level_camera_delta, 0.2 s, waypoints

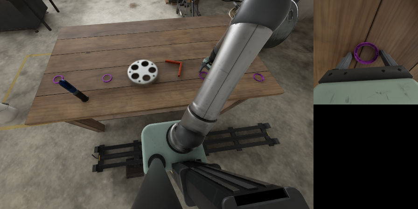R 357 621 513, 0 100 0, -57 0 82, 88. Base. Camera 633, 0 91 40, 100 0 0

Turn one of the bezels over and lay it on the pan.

R500501500500500500497
